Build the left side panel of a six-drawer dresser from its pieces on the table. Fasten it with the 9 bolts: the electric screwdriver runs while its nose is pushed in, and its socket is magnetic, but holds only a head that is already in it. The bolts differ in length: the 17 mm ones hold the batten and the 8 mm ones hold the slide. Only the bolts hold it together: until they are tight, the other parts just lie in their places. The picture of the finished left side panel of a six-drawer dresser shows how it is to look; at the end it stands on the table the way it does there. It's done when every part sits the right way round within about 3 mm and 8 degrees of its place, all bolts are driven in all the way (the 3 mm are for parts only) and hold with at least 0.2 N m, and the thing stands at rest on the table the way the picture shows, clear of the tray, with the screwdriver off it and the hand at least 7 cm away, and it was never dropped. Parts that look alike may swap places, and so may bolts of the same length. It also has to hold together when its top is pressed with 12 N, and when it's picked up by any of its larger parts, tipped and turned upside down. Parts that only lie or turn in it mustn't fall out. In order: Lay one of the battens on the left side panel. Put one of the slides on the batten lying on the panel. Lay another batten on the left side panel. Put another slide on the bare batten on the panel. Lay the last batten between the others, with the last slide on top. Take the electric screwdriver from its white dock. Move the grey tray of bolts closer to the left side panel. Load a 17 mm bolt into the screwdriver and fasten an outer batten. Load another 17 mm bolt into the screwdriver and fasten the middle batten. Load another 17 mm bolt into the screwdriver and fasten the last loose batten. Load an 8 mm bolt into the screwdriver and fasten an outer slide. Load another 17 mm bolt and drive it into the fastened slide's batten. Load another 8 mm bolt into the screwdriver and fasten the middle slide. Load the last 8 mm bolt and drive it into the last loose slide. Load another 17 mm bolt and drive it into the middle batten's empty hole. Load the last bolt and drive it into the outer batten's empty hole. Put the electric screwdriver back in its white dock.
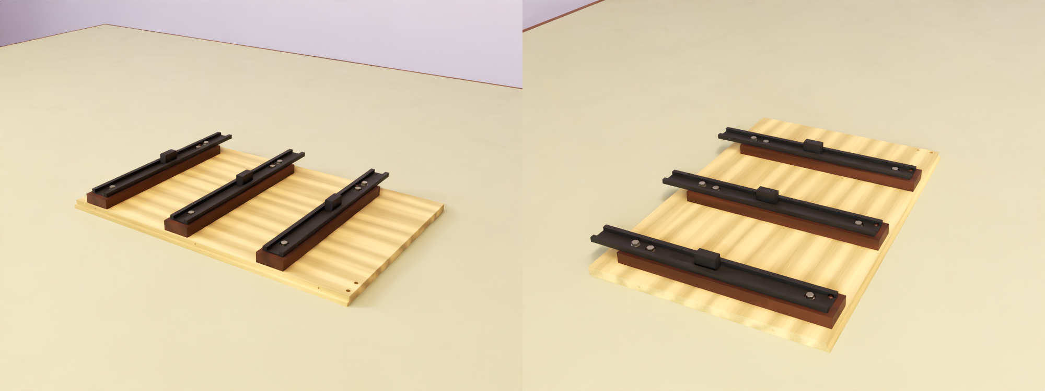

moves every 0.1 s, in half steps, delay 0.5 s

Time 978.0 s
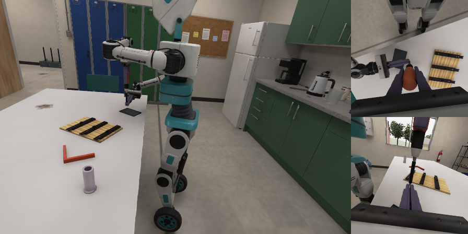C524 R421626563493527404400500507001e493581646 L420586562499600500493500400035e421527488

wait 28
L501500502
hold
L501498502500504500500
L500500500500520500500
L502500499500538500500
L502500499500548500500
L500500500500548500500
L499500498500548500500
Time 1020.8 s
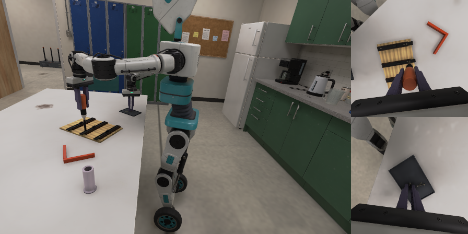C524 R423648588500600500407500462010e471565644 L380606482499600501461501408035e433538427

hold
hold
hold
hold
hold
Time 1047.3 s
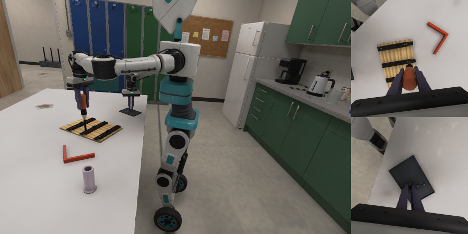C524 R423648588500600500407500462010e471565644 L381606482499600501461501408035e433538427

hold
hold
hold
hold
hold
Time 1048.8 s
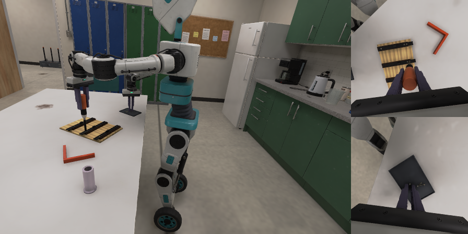C524 R423648588500600500407500462010e471565644 L381606482499600501461501408035e433538427

hold
hold
hold
hold
hold
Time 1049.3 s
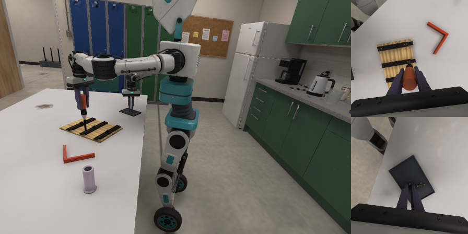C524 R423648588500600500407500462010e471565644 L381606482499600501461501408035e433538427

hold
hold
hold
hold
hold
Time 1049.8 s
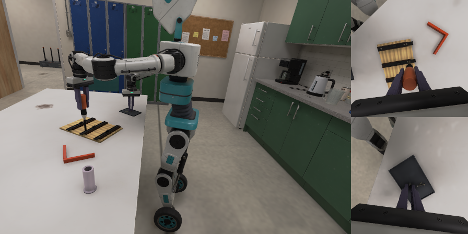C524 R423648588500600500407500462010e471565644 L381606482499600501461501408035e433538427

hold
hold
hold
hold
hold
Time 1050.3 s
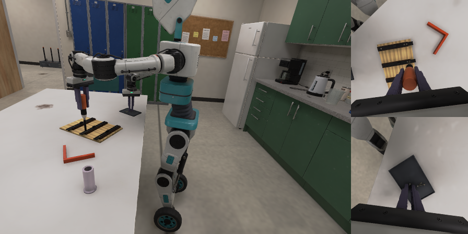C524 R423648588500600500407500462010e471565644 L381606482499600501461501408035e433538427

hold
hold
hold
hold
hold
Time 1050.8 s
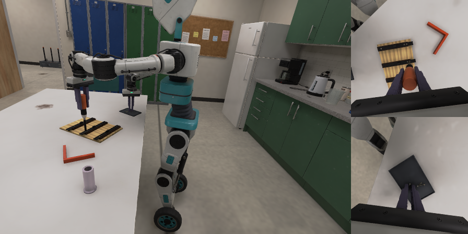C524 R423648588500600500407500462010e471565644 L381606482499600501461501408035e433538427

hold
hold
hold
hold
hold
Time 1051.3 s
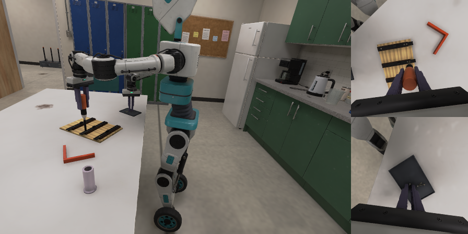C524 R423648588500600500407500462010e471565644 L381606482499600501461501408035e433538427

hold
hold
hold
hold
hold
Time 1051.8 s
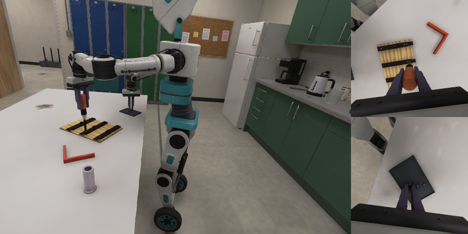C524 R423648588500600500407500462010e471565644 L381606482499600501461501408035e433538427

hold
hold
hold
hold
hold
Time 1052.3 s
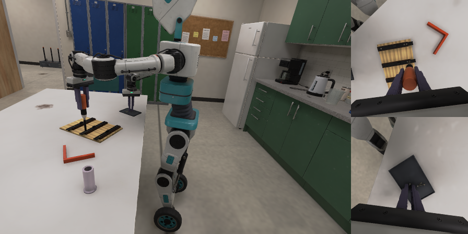C524 R423648588500600500407500462010e471565644 L381606482499600501461501408035e433538427

hold
hold
hold
hold
hold
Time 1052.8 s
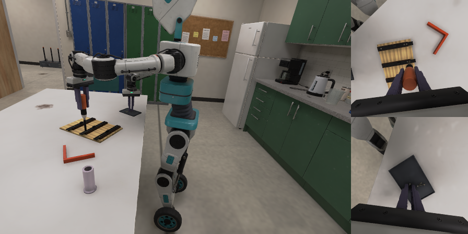C524 R423648588500600500407500462010e471565644 L381606482499600501461501408035e433538427

hold
hold
hold
hold
hold
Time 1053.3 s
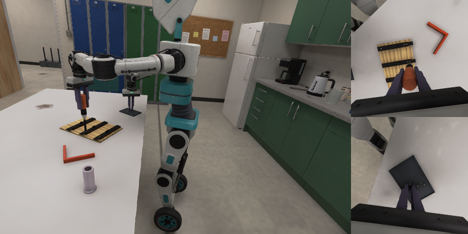C524 R423648588500600500407500462010e471565644 L381606482499600501461501408035e433538427

hold
hold
hold
hold
hold
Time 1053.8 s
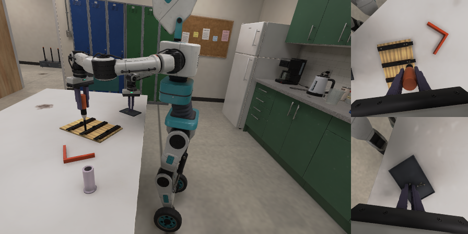C524 R423648588500600500407500462010e471565644 L381606482499600501461501408035e433538427

hold
hold
hold
hold
hold
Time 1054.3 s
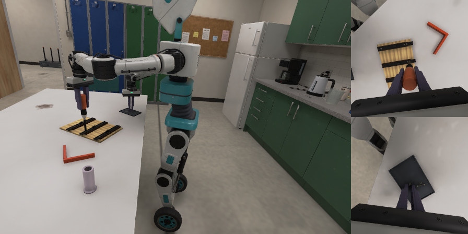C524 R423648588500600500407500462010e471565644 L381606482499600501461501408035e433538427

hold
hold
hold
hold
hold
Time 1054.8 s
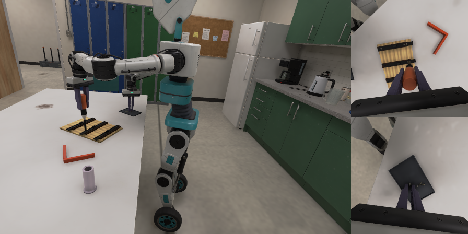C524 R423648588500600500407500462010e471565644 L381606482499600501461501408035e433538427

hold
hold
hold
hold
hold
